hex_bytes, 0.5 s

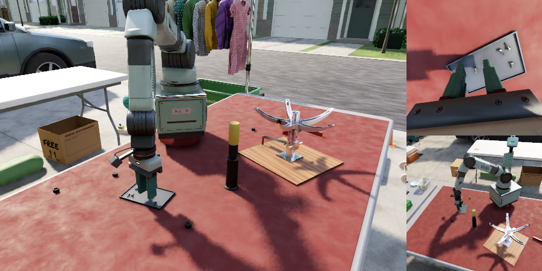R -165 509 748, 0 100 -1, -76 0 64, 34. Camera 548, 0 40 92, 100 -1 0

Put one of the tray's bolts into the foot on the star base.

7F37FB85E7FE800825B91
